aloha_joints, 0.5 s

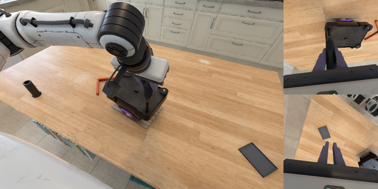R joints 71 68 -46 125 91 -103 33, 405 -288 289, 24 9 -97, -34 94 0, 16. L joints 94 45 -82 130 69 -93 81, 455 149 266, 50 -1 -87, 3 100 0, 28. Torso joints 369. Base. Head 25 47. Camera 141 33 578, 62 29 -73, 42 -91 0
[1.634, 0.790, -1.425, 2.262, 1.207, -1.619, 1.414, 0.22, 1.247, 1.185, -0.806, 2.174, 1.584, -1.803, 0.574, 0.12, 0.369, 0.000, 0.000, 0.000, 0.435, 0.821]

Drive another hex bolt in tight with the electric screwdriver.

[1.623, 0.802, -1.429, 2.270, 1.193, -1.608, 1.412, 0.14, 1.249, 1.182, -0.807, 2.171, 1.583, -1.805, 0.575, 0.12, 0.369, 0.000, 0.000, 0.000, 0.434, 0.821]
